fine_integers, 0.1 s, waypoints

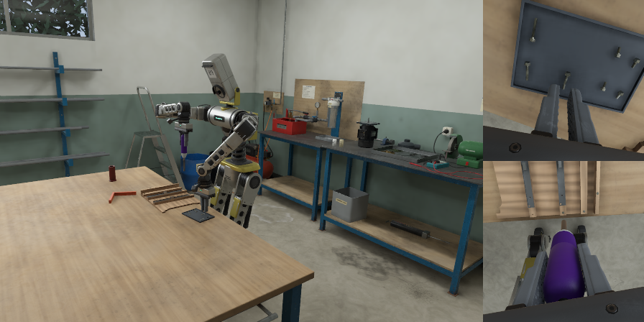R 324 -44 306, 1 0 -100, 17 -98 0, 34. L 378 295 32, 0 1 -100, 22 -98 -1, 11. Base. Camera 1187 1719 708, -57 -78 -25, -81 58 3
32362,-4387,30562,31269,2753,231,3353,37810,29515,3167,-31150,-3474,27,1140,0,0,0

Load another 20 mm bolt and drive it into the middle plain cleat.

32354,-4425,30560,31294,2761,328,2367,38089,29561,2767,-31243,-3305,32,1140,8,0,-2
